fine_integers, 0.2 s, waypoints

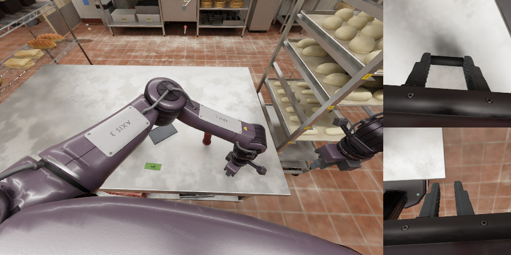R 379 -403 193, 0 0 -100, 18 -98 0, 20. L 373 -135 30, 0 0 -100, -84 54 0, 47. Base. Head 10 55. Camera 126 8 686, 56 10 -82, 17 -98 0
37874,-40261,19260,31285,2765,-42,2037,37319,-13523,2997,15045,-27574,-61,4735,0,0,0,1742,9589

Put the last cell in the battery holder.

37883,-40225,19270,31273,2765,-45,2037,37799,-11128,4820,17089,-26448,-38,3743,1,-2,-4,1719,9589
